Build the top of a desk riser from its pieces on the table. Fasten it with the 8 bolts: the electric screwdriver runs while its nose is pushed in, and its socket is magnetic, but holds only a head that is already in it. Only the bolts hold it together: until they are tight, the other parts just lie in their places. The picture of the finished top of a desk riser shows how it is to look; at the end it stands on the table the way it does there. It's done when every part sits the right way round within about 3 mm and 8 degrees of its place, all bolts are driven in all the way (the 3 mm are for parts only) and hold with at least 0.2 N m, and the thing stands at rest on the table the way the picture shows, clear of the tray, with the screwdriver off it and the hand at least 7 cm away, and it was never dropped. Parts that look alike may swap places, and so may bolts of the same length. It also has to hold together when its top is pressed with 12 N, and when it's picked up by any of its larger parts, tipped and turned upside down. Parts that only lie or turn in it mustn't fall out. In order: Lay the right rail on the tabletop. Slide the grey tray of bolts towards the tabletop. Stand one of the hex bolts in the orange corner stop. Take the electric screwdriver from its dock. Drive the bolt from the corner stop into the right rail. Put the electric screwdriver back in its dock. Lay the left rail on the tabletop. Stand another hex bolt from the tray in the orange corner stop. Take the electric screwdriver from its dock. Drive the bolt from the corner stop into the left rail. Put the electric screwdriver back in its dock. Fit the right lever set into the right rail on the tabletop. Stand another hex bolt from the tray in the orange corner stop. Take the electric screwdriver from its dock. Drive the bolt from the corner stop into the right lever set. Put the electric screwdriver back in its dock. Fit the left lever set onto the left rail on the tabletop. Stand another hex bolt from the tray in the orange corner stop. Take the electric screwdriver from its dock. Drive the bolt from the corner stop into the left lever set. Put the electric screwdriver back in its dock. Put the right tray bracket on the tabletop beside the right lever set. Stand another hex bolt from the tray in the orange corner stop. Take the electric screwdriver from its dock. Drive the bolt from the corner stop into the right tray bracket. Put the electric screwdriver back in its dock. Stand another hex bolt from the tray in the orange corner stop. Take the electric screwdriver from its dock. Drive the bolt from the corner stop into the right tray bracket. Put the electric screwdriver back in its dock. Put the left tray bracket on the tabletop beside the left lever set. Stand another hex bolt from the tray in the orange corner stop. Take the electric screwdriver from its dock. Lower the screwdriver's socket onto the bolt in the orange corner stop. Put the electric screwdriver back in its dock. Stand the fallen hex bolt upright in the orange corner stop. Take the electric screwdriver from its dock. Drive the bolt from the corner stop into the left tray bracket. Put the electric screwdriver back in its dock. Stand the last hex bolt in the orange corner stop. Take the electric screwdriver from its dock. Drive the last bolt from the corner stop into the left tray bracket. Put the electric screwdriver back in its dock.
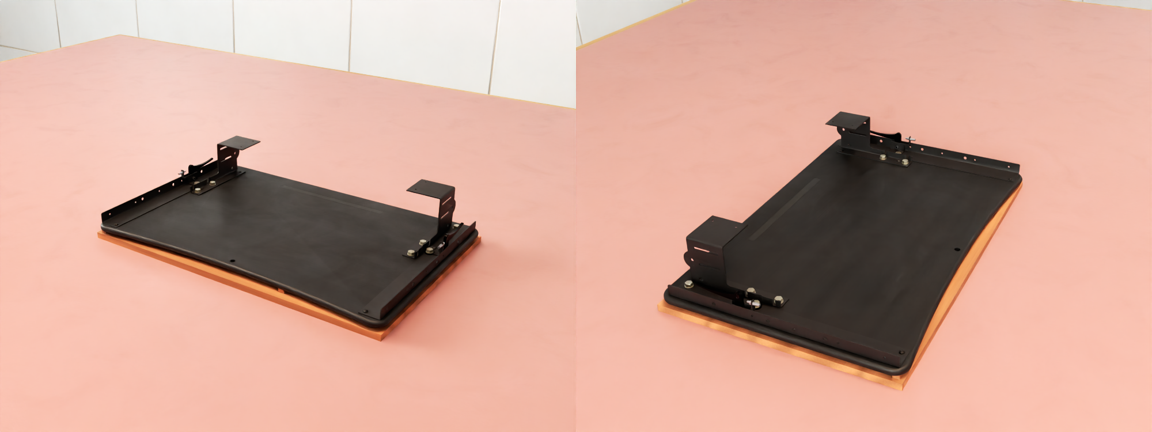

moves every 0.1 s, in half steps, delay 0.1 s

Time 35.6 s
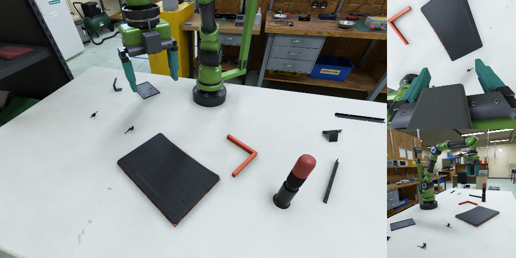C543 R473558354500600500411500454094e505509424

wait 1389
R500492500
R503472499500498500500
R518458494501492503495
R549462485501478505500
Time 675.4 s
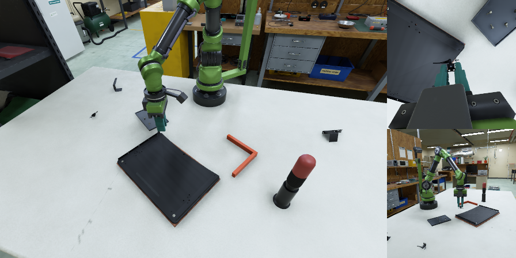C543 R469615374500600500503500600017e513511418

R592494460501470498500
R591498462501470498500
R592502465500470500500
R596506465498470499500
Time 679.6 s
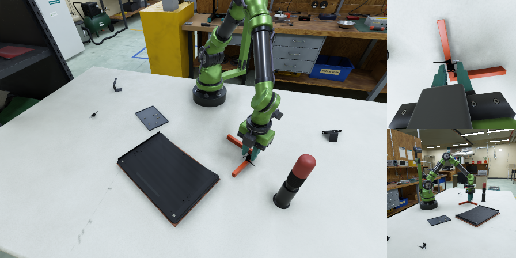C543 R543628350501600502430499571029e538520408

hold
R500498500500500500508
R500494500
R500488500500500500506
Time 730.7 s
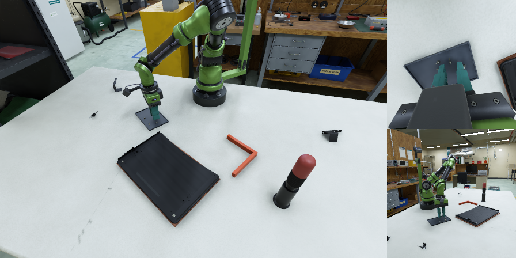C543 R453630409500600499543500410023e515528394

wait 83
R498500499500496500500
R496500500501490498500
R496500500501490498490
hold
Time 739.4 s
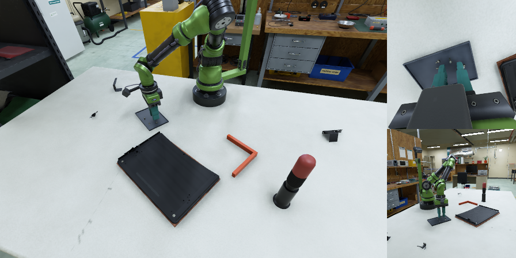C543 R453630410500600500547500412023e514528394

hold
hold
hold
hold
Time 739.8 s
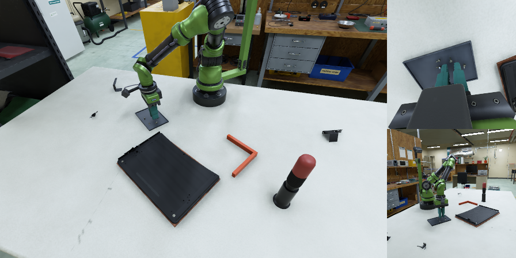C543 R453630409500600500548500412013e514528395

R500504500
R500512500
R500516500
R500514500
R500510500
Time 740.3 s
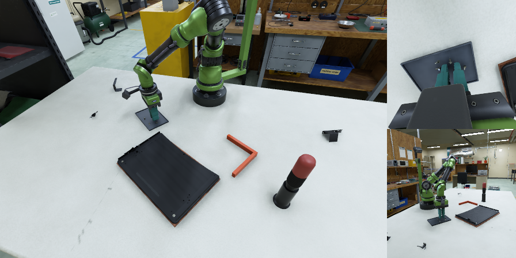C543 R453632409501600500548500412013e513529394

R500508500
R500506500
hold
hold
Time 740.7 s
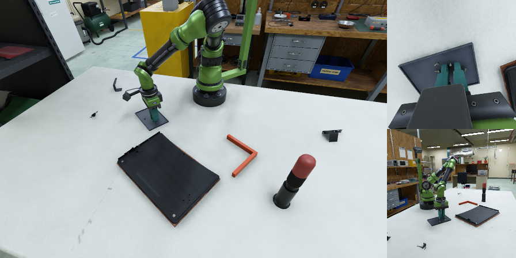C543 R453634409500600500548500412013e512530393

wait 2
Re502510492
hold
R500502500
R500500500500500500497
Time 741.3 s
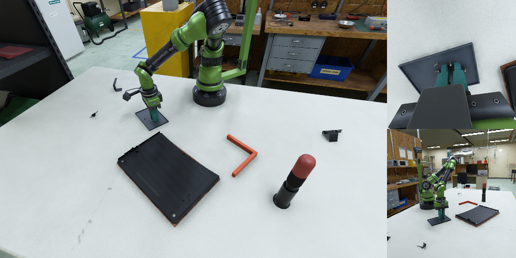C543 R453634409500600500548500412013e513531392

R500500500500500500508
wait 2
R500500500500500500497
R500500500500500500497
hold
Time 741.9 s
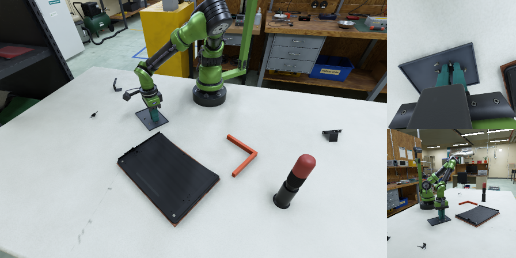C543 R453634409500600500548500412011e513531392

hold
R500500500500500500497
hold
hold
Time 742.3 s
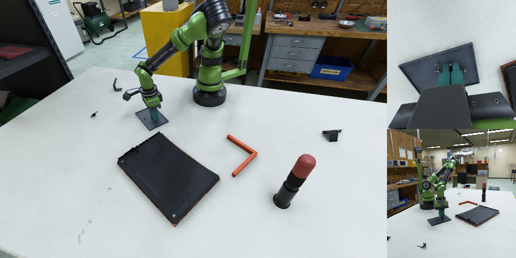C543 R453634409500600500548500412007e513531392

hold
R500496500
R500486500
R500480500
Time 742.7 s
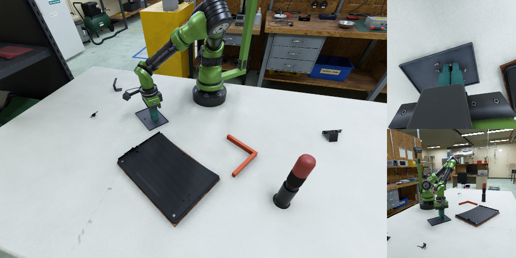C543 R453633409500600500548500412006e513530392

R500488500
hold
R500500500
hold
Re505510491
hold
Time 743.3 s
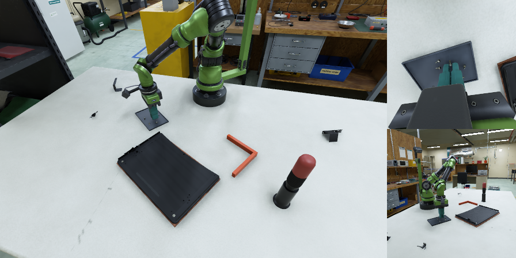C543 R453631409500600500548500412006e514529393

hold
hold
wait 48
R505488496498496499500
R512470491494490499500
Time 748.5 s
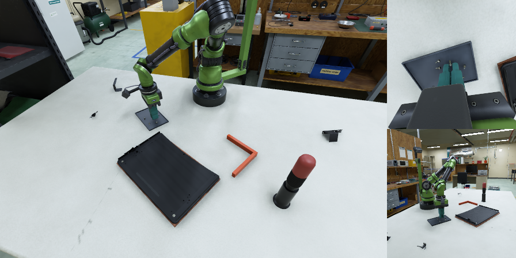C543 R453631409500600500549500413006e515530392

R527464479488474497500
R544470461480456495500
R554476453475446492500
R559480454473444491500
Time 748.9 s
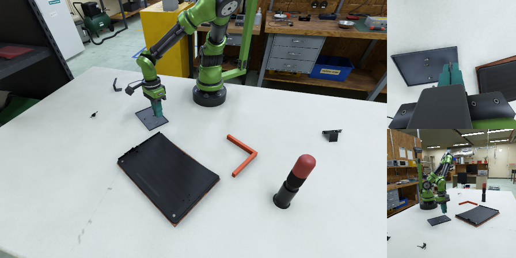C543 R460624403505599488568488428006e519521401

R560482455470444491500
R561482457470444491500
R564484457470444491500
R565486455470446491500
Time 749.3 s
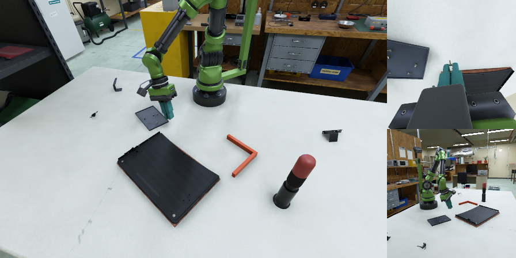C543 R474620393520594472590471468006e517512416

R566488456471446490500
R567490454470446489500
R569492453467446489500
R567494454467448489500
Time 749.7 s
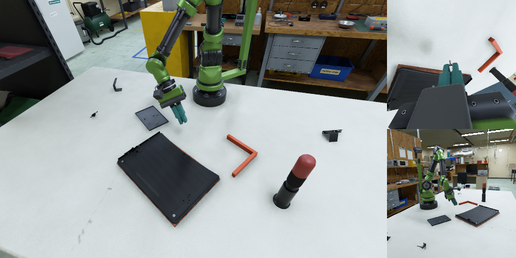C543 R489617383540584464591462514006e513509421

R569494455468448487500
R572496455466448486500
R574498456464450485500
R574498459464450483500
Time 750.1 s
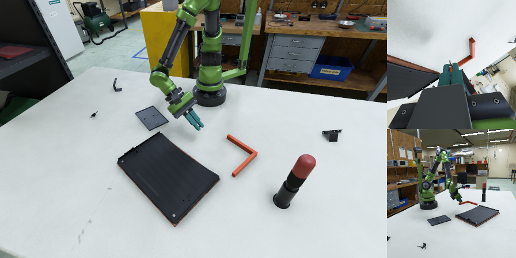C543 R504616373562570465573464558006e510513415

R575498461465452481500
R575500461463452480500
R577504462461454479500
R578508463462456477500
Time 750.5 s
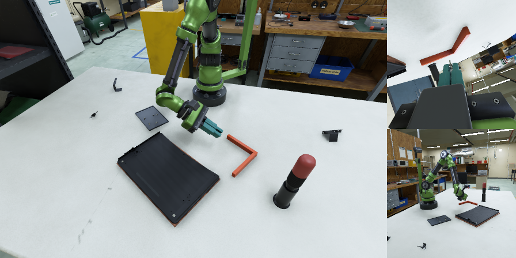C543 R521616365583551475541476588006e507519404

R576510467465458476500
R570510470469462479500
R554514477477472484500
R533518485486482489500
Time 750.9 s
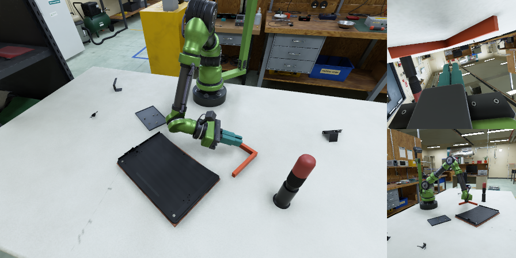C543 R537618357595531492509496599006e503530394

R514514492491492495500
R504508498
hold
hold
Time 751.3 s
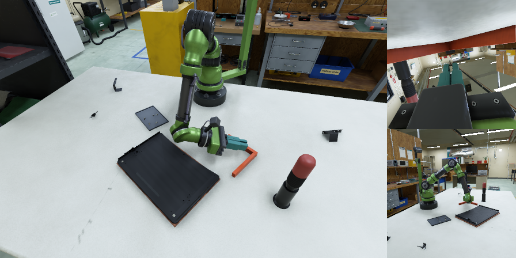C543 R540621356596527496504501600006e503536389

hold
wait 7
R510502499
R526508499
R538512500
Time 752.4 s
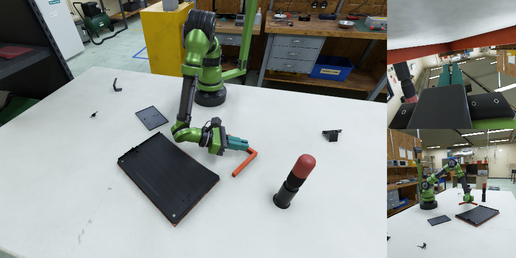C543 R542621356596528496504501600006e503536389

R536514498
R526516499
R513518501501498498500
R502516501
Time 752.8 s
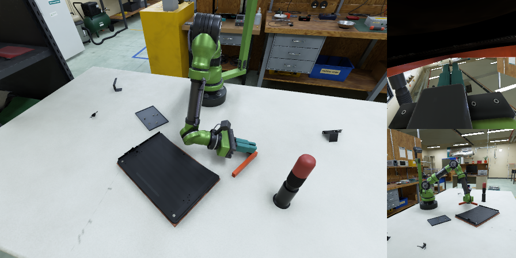C543 R549625356596527497503500600006e507537388

R498510499
R500506500
hold
R500502500
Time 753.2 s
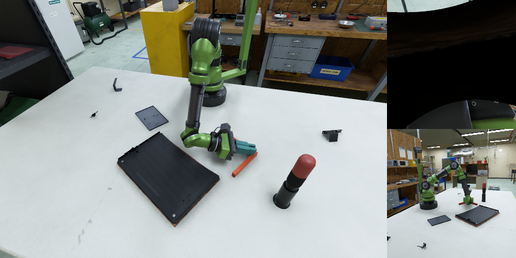C543 R549626356596527497503500600006e506540386

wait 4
R500500500
R502498501
R504498500
R504500500
R505500499
R507500500
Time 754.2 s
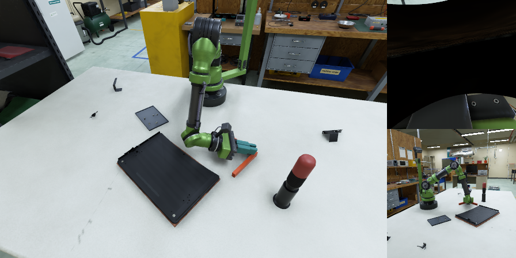C543 R549626356596527497503500600006e507539386

hold
R504502500500500500500
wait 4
Re486498503
R504500500500500500508
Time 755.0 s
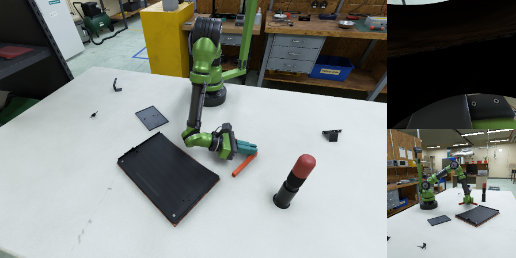C543 R550626356596528497503500600006e507539386

hold
hold
hold
hold
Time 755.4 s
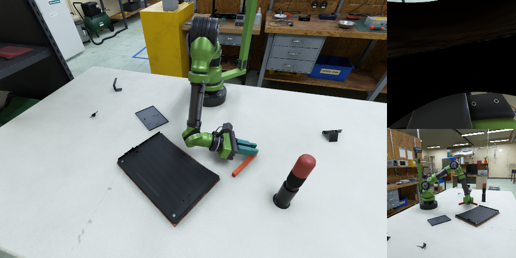C543 R550626356596528497503500600014e505539387

R500492500
R496484500500500500504
R483482501
R468484502500500500503
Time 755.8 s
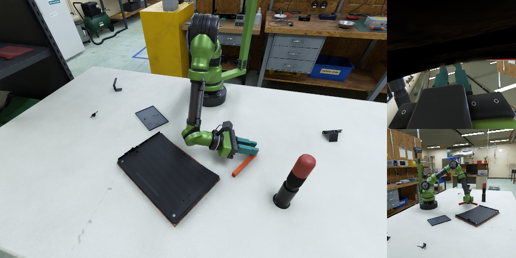C543 R549624356596528497503500600018e505538388

R462484500
R464484502
R471488501
R478492501
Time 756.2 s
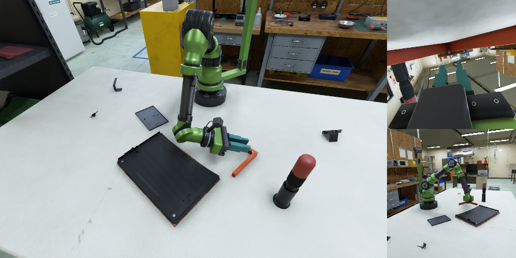C543 R542621356596528497503500600021e502536390

R487496499
R496500500500500500505
hold
hold
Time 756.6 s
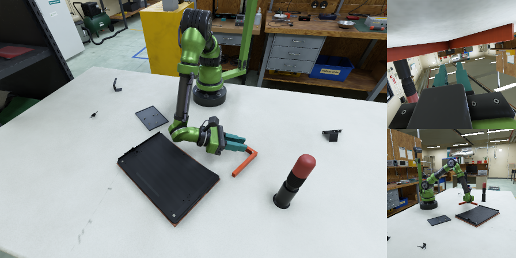C543 R539620356596528497503500600021e500535390

hold
R500500500500500500504
R500500500500500500497
hold
hold
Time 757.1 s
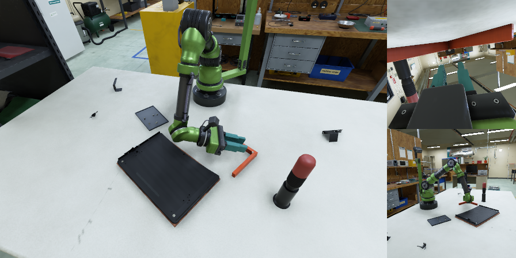C543 R539620356596528497503500600026e500535390

R500500500500500500496
hold
Re491500504
hold
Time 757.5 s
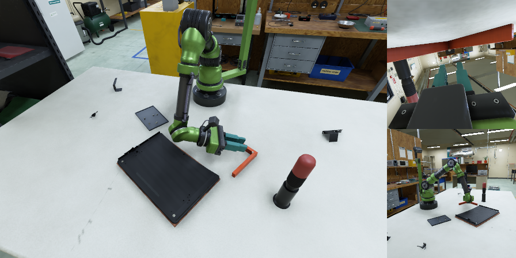C543 R539620356596528497503500600022e500535390

hold
R500498500500500500504
hold
R500500500
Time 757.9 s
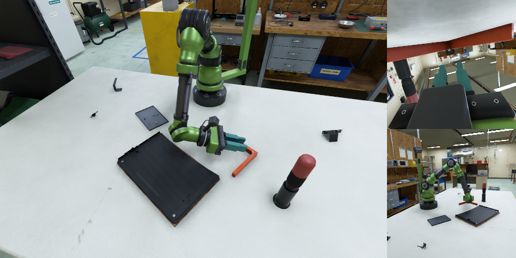C543 R539620356596528497503500600022e499535391

hold
R500500500500500500497
hold
hold
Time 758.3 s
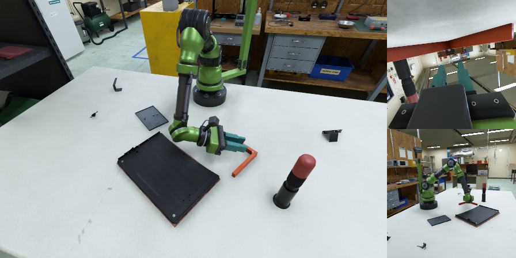C543 R539620356596528497503500600026e499535391

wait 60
R500500500500500500505
R502488497496498502500
R505470491489496510507
R510450483477492519500
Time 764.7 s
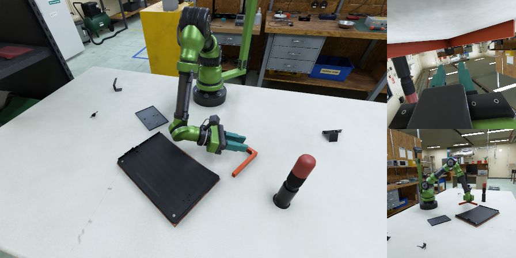C543 R540618356596529497502502600030e499534391

R518436471465486528507
R521430461458480535500
R519426458457478537508
R517428457457478537500
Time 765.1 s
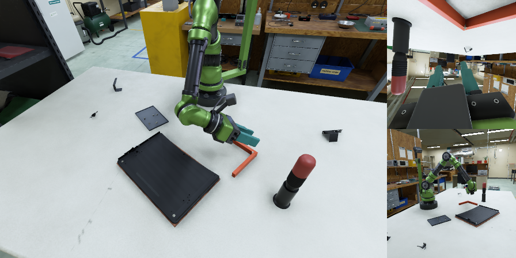C543 R543604349587549497487528595044e508522401

R520434456457476537507
R522442457458474538500
R522450457461472537506
R522456457463470538500
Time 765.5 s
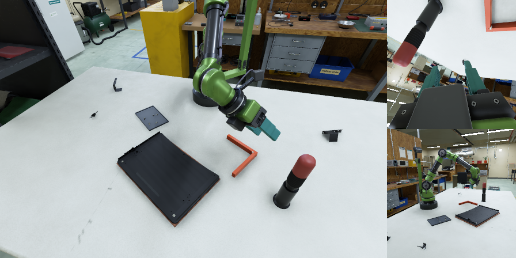C543 R548590339570571493458549577058e515514411

R522458457464468539508
R522462457467464539500
R522468457472462539504
R519476458473462540500
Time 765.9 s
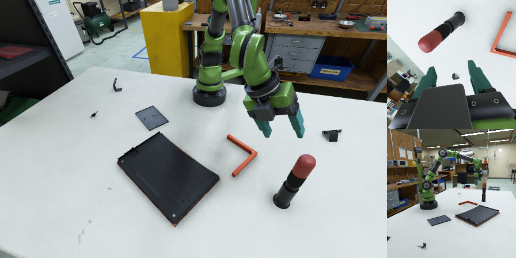C543 R553581330549586489427548548070e521514413

R516482458475462541500
R517486457477460542500
R519490458480460541500
R519496458482460541500
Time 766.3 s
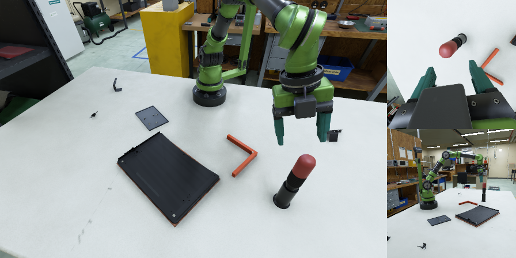C543 R556577320524596483405527514070e528518408

R518500459483462539500
R514510469489472530500
R509520482494484517500
R502518492496492507500
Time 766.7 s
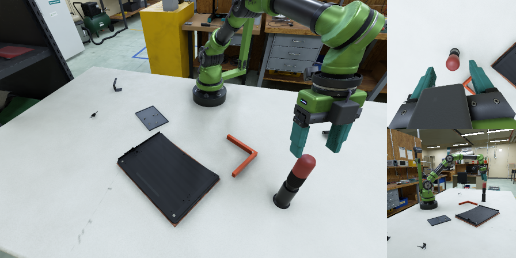C543 R560578313504597477401502489070e536525401

R499508497
hold
R500500500
hold
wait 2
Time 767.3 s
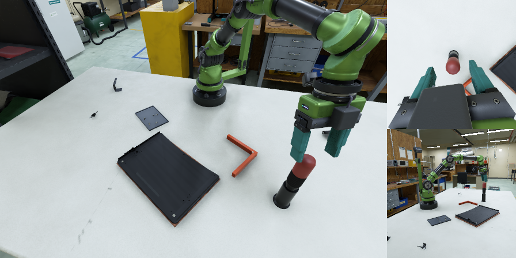C543 R560580312503597476401500486070e537525401

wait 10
R500502500500500500491
R500518500
R498538499500500500485
R498554499
R499562502500502500482
